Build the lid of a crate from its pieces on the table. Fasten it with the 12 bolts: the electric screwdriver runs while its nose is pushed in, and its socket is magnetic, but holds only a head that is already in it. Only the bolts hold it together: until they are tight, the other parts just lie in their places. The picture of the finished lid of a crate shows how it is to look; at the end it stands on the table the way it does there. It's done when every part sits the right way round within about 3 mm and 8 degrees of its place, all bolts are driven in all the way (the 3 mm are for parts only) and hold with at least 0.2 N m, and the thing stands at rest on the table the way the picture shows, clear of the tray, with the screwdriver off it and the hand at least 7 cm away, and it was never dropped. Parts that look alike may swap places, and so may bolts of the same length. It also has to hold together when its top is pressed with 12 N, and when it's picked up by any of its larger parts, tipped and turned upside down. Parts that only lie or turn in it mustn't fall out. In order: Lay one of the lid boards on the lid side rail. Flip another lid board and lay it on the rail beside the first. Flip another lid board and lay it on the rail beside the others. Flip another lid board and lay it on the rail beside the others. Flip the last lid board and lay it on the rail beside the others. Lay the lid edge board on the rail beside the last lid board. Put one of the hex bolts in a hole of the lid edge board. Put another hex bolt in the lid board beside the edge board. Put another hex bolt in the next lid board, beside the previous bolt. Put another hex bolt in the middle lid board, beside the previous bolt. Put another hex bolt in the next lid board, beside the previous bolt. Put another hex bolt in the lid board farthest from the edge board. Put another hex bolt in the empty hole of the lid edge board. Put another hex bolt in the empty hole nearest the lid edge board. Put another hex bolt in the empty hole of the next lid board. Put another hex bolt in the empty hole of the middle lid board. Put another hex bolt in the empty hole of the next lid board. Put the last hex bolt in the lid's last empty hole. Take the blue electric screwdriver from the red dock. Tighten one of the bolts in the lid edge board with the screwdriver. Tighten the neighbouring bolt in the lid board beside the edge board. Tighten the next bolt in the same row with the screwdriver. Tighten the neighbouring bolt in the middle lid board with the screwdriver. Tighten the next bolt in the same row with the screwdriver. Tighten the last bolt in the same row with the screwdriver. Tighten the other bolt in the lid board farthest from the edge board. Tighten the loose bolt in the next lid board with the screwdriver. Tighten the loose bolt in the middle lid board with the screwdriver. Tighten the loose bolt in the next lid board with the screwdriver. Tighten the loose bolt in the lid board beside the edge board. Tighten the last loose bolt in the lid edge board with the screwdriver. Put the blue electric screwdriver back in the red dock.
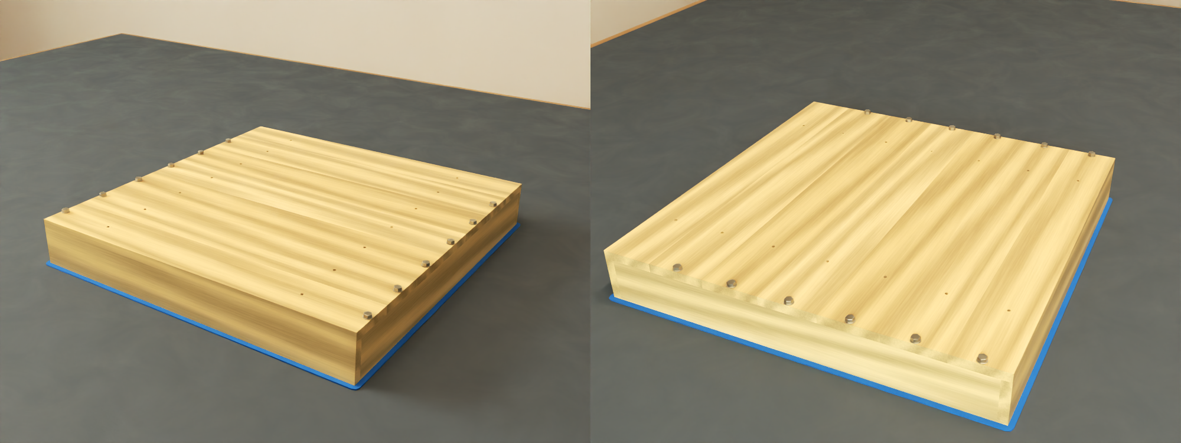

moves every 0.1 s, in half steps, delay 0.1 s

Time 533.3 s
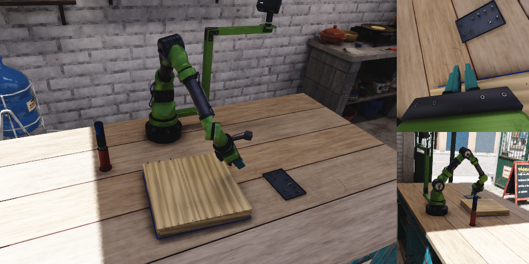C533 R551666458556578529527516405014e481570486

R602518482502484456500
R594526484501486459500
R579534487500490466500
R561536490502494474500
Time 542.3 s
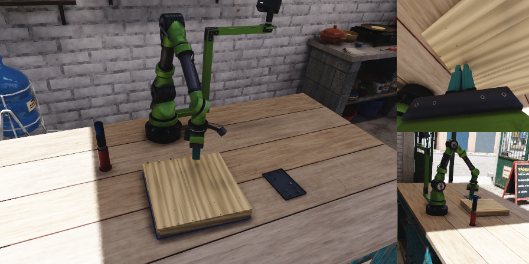C533 R503666468496600506493505400006e479556514

R443504533494508528500
R467506520498506517500
R486508508
R495506503
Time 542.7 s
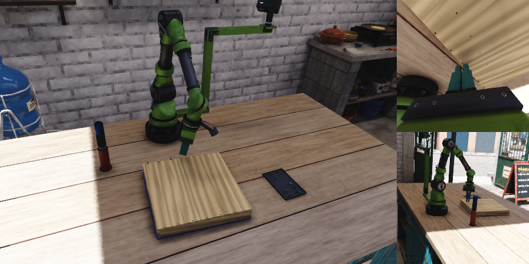C533 R493667474480598503486500401006e478555519

R498502501501500502500
hold
hold
hold
hold
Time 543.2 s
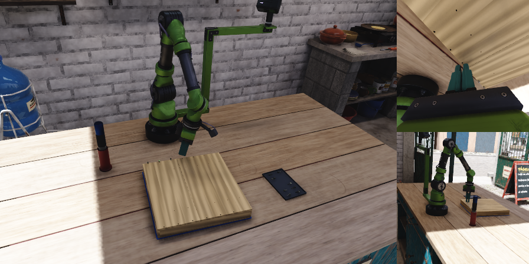C533 R493667474479598503486500401006e478555519

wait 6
R504504500
R510508497
R511512499
R509514500
R504514500
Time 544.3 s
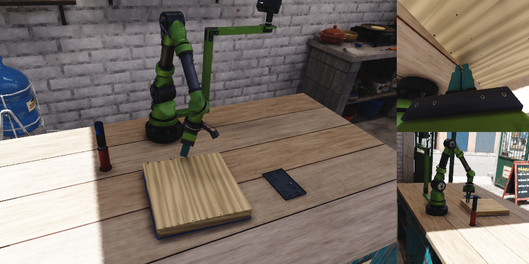C533 R494669474479598503486500401006e480555517

R499510498
R499506498
R504502498
R503500501
